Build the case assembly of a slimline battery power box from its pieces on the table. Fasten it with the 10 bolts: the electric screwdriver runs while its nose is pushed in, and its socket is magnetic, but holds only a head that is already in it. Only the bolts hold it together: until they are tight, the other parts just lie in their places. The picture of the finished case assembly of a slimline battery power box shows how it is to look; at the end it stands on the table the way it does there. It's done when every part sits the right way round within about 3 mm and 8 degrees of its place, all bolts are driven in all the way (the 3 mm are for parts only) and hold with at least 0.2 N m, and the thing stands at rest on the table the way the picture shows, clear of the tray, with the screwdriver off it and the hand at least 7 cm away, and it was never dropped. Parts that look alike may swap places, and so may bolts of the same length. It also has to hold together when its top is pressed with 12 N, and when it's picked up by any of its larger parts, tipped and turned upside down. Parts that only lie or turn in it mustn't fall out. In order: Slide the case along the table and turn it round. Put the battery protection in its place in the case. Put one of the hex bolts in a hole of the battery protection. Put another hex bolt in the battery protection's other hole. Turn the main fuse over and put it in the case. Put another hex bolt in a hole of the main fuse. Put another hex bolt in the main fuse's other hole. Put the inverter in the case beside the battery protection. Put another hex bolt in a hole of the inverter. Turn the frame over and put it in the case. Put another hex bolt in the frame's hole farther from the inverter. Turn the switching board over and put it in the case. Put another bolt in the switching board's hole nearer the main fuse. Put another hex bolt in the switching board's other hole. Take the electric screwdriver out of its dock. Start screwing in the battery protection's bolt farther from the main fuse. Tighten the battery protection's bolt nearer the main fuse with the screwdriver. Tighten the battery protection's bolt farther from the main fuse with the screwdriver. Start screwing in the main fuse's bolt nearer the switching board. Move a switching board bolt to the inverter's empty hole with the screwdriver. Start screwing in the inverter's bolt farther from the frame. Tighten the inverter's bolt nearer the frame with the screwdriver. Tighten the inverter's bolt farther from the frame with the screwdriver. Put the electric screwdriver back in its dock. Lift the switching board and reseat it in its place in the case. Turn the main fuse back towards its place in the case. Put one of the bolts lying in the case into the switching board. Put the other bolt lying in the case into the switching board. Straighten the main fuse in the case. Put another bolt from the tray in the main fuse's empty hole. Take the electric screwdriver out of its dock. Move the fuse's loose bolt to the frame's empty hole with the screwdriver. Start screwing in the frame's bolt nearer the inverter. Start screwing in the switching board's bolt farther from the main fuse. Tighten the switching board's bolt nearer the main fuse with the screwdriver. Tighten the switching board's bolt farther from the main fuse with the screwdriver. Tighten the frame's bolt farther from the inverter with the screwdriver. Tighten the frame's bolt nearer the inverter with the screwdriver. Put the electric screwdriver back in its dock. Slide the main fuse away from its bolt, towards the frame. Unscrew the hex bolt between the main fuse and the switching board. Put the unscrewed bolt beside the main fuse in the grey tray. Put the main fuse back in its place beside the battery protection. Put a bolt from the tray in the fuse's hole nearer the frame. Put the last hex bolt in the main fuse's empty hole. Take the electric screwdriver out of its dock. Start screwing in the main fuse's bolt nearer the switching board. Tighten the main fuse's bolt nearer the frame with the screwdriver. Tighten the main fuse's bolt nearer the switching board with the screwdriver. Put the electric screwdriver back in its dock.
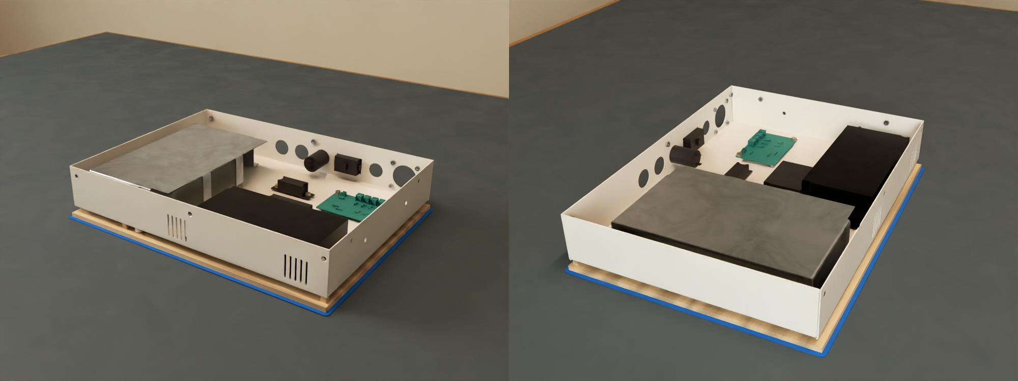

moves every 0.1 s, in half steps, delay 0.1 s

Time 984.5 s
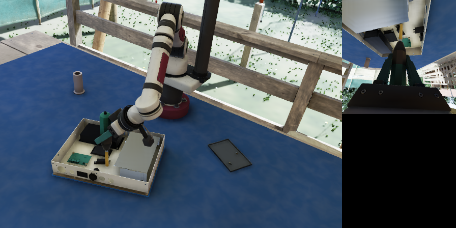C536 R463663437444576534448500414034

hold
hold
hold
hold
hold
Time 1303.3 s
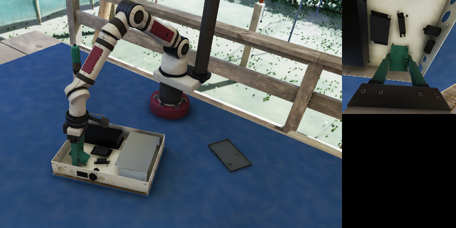C536 R442690439494600495492495400045

hold
hold
hold
hold
hold
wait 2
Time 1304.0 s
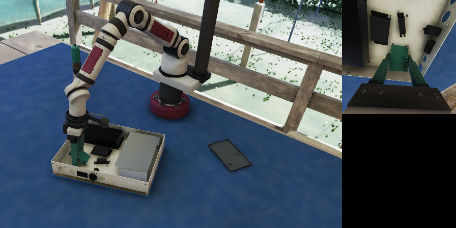C536 R442690439494600495492495400045

hold
hold
hold
hold
hold
hold
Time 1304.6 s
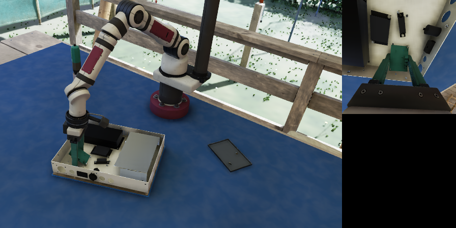C536 R442690439494600495492495400045

hold
hold
hold
hold
hold
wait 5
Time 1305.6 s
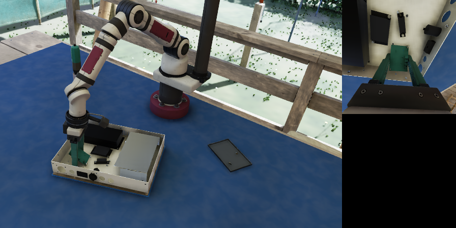C536 R442690439494600495492495400045

hold
hold
hold
hold
hold
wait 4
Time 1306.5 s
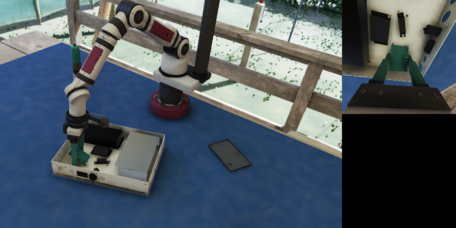C536 R442690439494600495492495400045

hold
hold
hold
hold
hold
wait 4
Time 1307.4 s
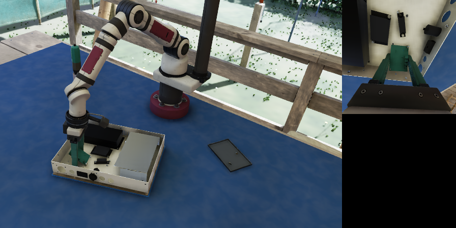C536 R442690439494600495492495400045

hold
hold
hold
hold
hold
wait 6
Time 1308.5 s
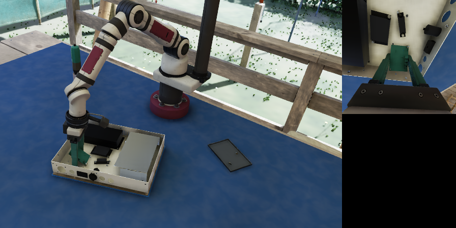C536 R442690439494600495492495400045

hold
hold
hold
hold
hold
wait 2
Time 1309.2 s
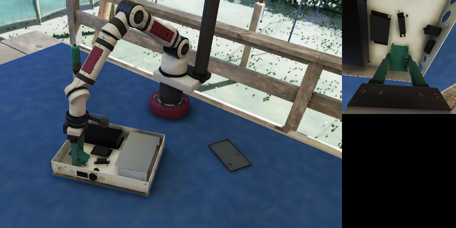C536 R442690439494600495492495400045

hold
hold
hold
hold
hold
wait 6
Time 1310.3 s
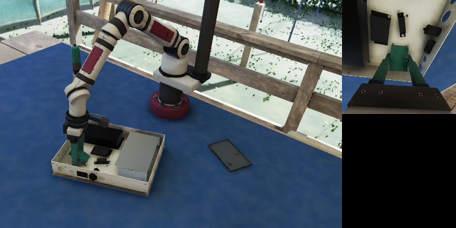C536 R442690439494600495492495400045

hold
hold
hold
hold
hold
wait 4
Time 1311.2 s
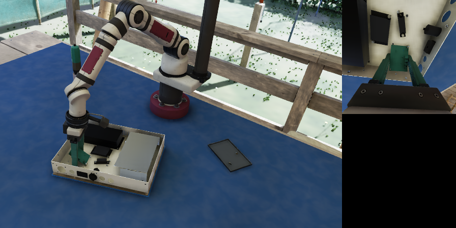C536 R442690439494600495492495400045

hold
hold
hold
hold
hold
hold
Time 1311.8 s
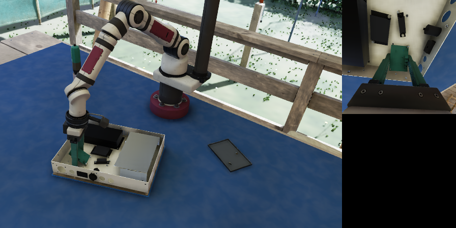C536 R442690439494600495492495400045

hold
hold
hold
hold
hold
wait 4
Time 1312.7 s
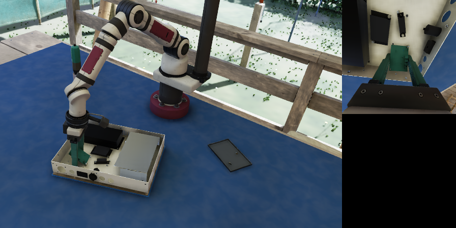C536 R442690439494600495492495400045

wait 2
R502502501
R503498500
R504496498
R503496500
R500498500
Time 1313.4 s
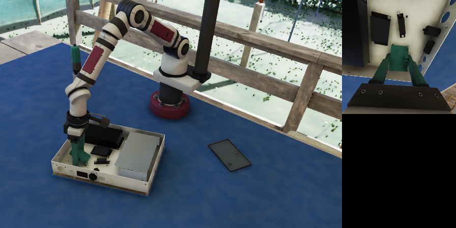C536 R442689439494600496492495400045

hold
hold
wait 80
R500498500
hold
R500498500
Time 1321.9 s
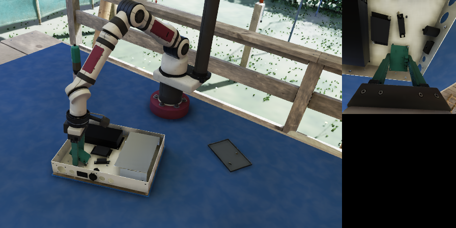C536 R442689439494600496492495400045

R502496501
hold
R500496500
hold
R500496500
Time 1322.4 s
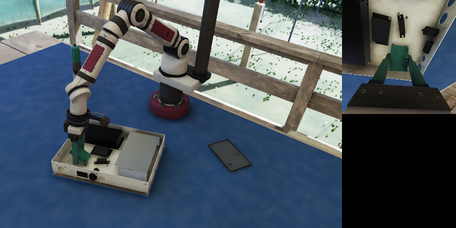C536 R442688439494600496492495400045

hold
R500498500
R500498500
R500496500
R500496500
R500496500
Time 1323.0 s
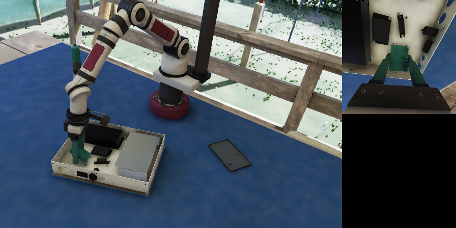C536 R442687439494600496492495400045

R500496500
hold
hold
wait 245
R500498500499500494500
R500494500498500489500
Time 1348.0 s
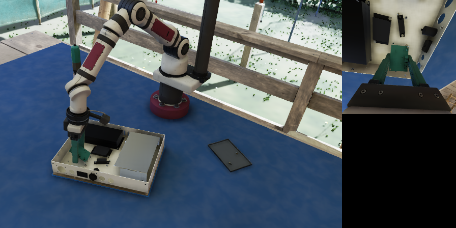C536 R442687439494600496492495400045

R499492502498500486500
R500492500499500484500
R500494500499500482500
R500496500499500482500
R501496498497500483500
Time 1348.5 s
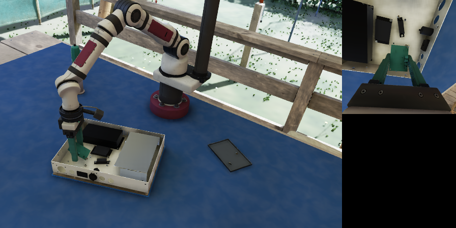C536 R442685439507600494491495401045

R501496498497500483500
R500498500499500482500
R500498500499500482500
R500498500497500483500
R500498500497500483500
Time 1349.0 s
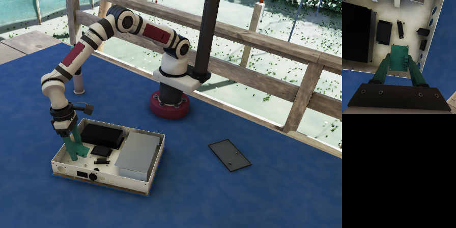C536 R442684439523597493490495401045

R500496500499500484500
R502496501499500484500
R502498501497500483500
R503496500497500483500
R504488498498500486500
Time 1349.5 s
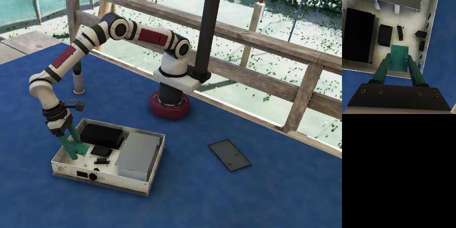C536 R443683439538592492489495401045

R501476498499500492500
R514470491499498494500
R541472478500494497500
R566480467500492497514
R580486462498490496500
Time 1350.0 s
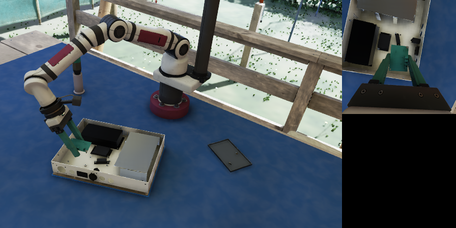C536 R447677437545589491491495401045

R590490464496488495500
R596490471496488495496
R598490475496488495496
R598490477496488495500
R601490484498490496496
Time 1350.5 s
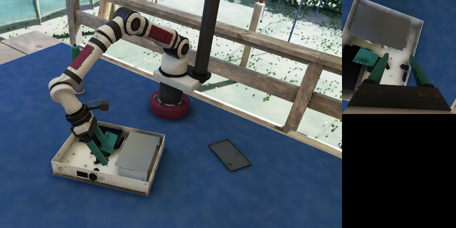C536 R471674428548587494501493400052

R604490489499490494500
R604492494499490494496
R604494496499490494497
R604496504501490496500
R601498511500490497500
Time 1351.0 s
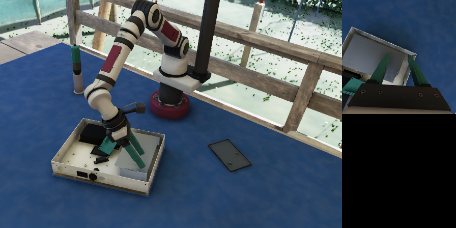C536 R499672425551586498510491401051

R597502519500490497500
R598508525501490496500
R595512532502492497500
R594512541502492497500
R592514550503492500500
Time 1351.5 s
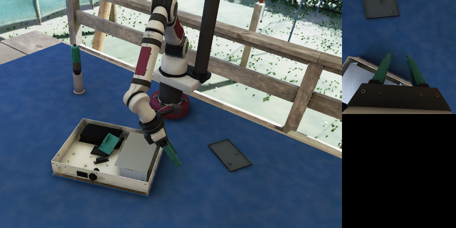C536 R525673430553585503519491402045

R586520555504494501500
R579522562504494501500
R572518567505492504500
R563516573504492505500
R555516577505494506500
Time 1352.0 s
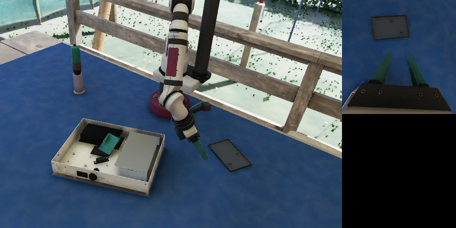C536 R548678446551586508525495403045

R545518575505494506500
R531518562504494505500
R518520543505496504500
R509522521
R503516510
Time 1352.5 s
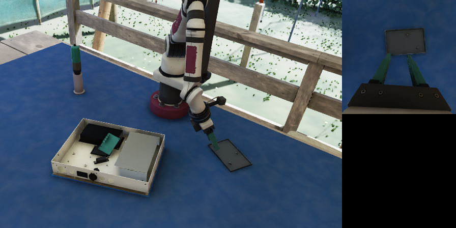C536 R558683463545588513530499405045

R500508503500500500500
hold
hold
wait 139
R498492499
R498474496498496499500
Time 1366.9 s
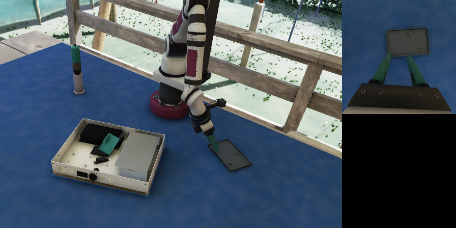C536 R559685464545588514530500405045

R493464485498488496500
R482468470495478494500
R469474458493472493503
R457478454495468494500
R443480456495464496509
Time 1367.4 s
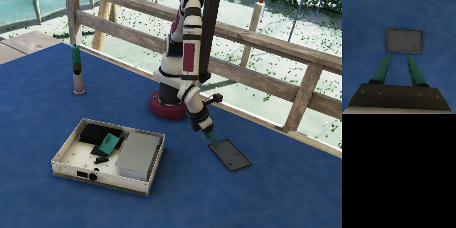C536 R555678458546587517544495410048

R425482460494464498500
R413484464494466501509
R406488466496468505500
R401490470499470509500
R396494476500474510500
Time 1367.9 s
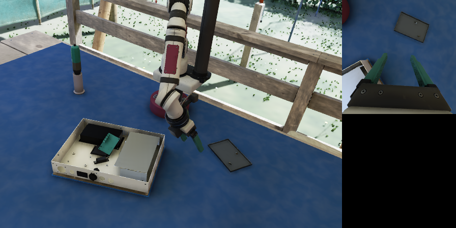C536 R534673447540587528569491429066

R396498484503478510500
R392502488505480511500
R393506491505480514505
R394506497505482514500
R393506504506484512500
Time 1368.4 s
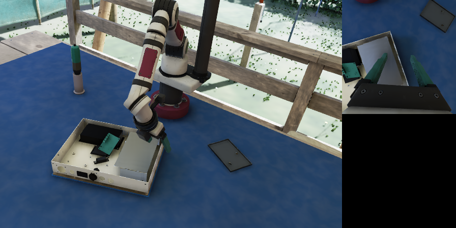C536 R505672443527589537583499444066

R394504507509486511497
R394502510509488511500
R398502515508490513500
R408502517509490511500
R425502515510492510500
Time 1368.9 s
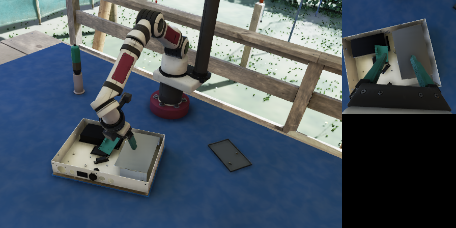C536 R477672445514588546588510454068

R448504514507496507500
R472510514504498505500
R490512510
R498508503500498503500
hold
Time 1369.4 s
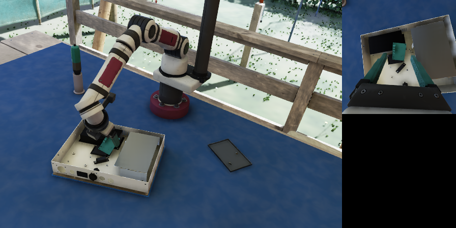C536 R465674448508586551589517458068

R500500500
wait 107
R500500500500500500491
R496510499498502499500
R491520499498502496500
R491528499496502495500
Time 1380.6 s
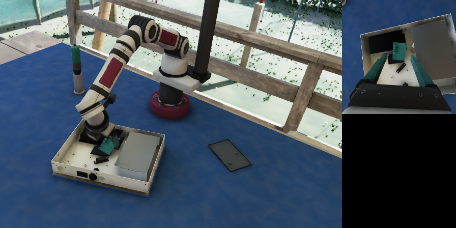C536 R464675449508586551589517458068

R494530501
R499526504
R501522508498500499500
R501514508
hold
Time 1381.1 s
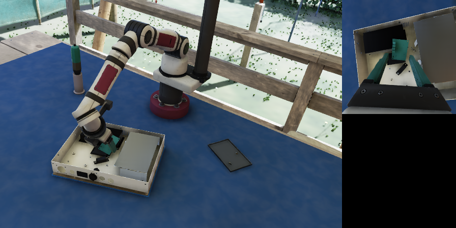C536 R463682449510586549589514457059

hold
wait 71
R500502500
R500508500
R500510503500502500500
R502506504
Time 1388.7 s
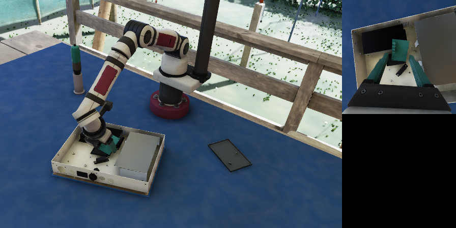C536 R463684450511587549589514457059

R502506504
R500506503
R500506503
R500506503
hold
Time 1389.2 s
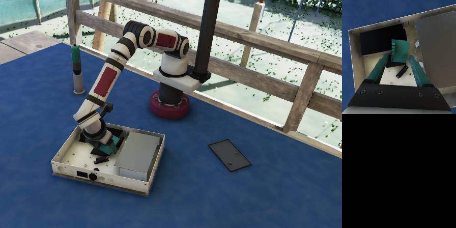C536 R464685451511587549589514456059

hold
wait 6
R500500500500500500493
hold
hold
R500500500500500500493
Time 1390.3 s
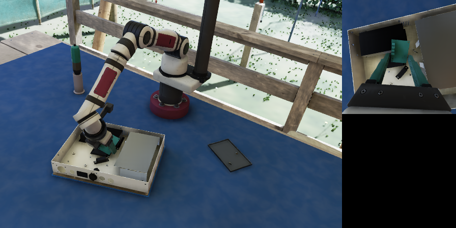C536 R464686451511587549589513456052

hold
R500500500500500500493
hold
hold
hold
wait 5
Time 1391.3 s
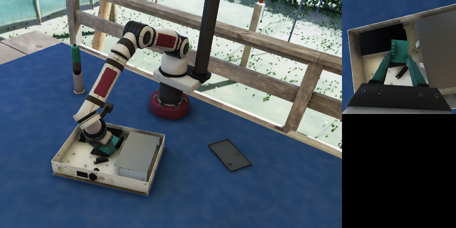C536 R464686451511587549589513456045

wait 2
R500498500
R501492496
R500484493
R499482492
R499486494
R498492499
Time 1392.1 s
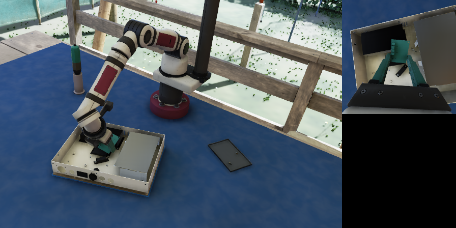C536 R464683450511587549589513456045

hold
R500500500
hold
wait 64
R500496500
R497476500
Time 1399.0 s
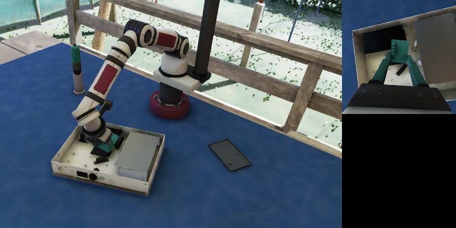C536 R464682450511587549589514456045

R496460499498496499500
R494466498494480491500
R491480496487464483500
R486496492484454478500
R485506489479448478500
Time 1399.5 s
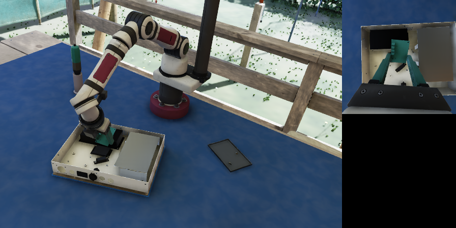C536 R462675449510589545596503473045

R484512488478446479500
R483512490478444479500
R482512487479442482500
R482510487476442485500
R482510487477442488500
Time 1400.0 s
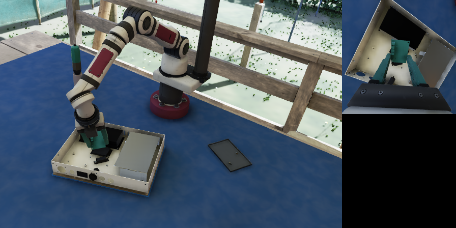C536 R457678446508594532595483526045

R482510487478442489500
R481508486478442489500
R478506486479442492500
R479504488478440496500
R479504488478440499500
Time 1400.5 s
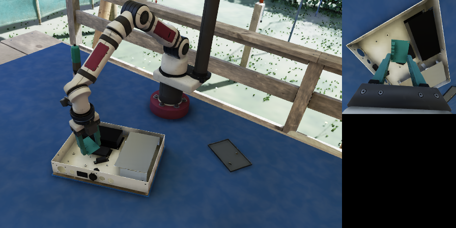C536 R452681442505599516564485575045

R479504488480442500500
R481508489483448503500
R484514491486460505500
R487520493490472503500
R492520497494486501500
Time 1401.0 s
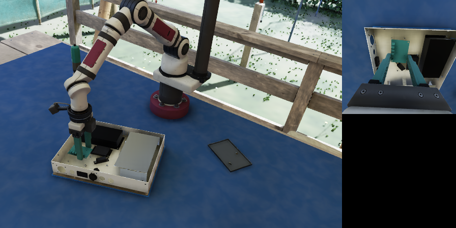C536 R447683440500600502524499597045

R498518499
R502510501
R502504501
hold
hold
hold
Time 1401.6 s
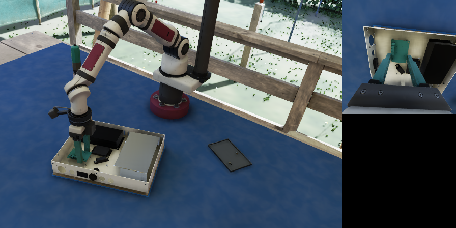C536 R447686439500600500520500598045

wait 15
R500504500
R500508497
R500510497
R501512498501498498500
R500510500
R498508499
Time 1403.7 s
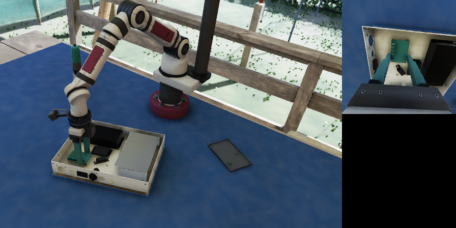C536 R447689439500600500519499598045

R498506499
R500506500
R499506502
hold
R500504500
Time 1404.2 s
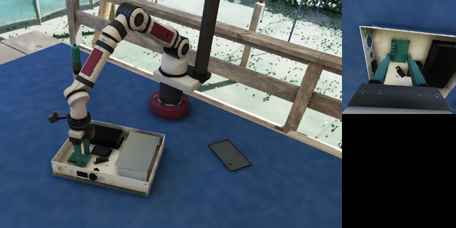C536 R446690439501600501519499598045

hold
R500500500
hold
hold
hold
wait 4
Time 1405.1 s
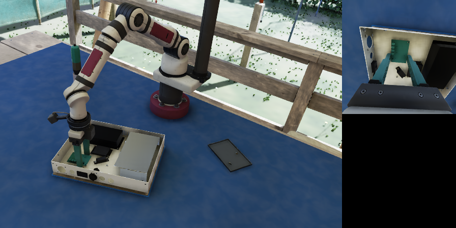C536 R446691439501600500519499598045

hold
hold
hold
hold
hold
